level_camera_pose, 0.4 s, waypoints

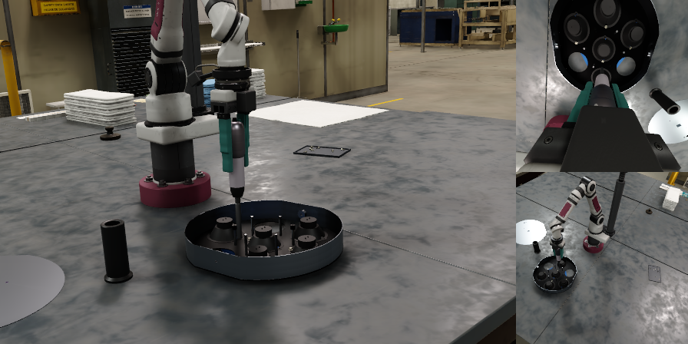R -54 276 1059, -2 100 -1, -60 -2 -80, 35. Camera 435, -1 27 96, 100 5 0
R487569515498600499440498420035

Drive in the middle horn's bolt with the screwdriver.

R488565513499600500440500420000
